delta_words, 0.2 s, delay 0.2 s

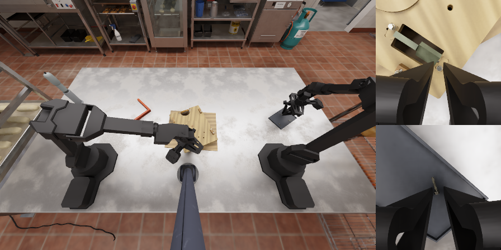R 599 637 450, 0 100 1, 26 -1 96, 13. L 8 595 231, 11 98 16, 79 1 -61, 11. Head 0 60. Camera 1412, 0 87 50, 100 0 0

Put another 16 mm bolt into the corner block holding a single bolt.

R right 2 up 5 near 5 tipnear 1 open 1 L left 15 up 38 away 41 cw 1 open 6
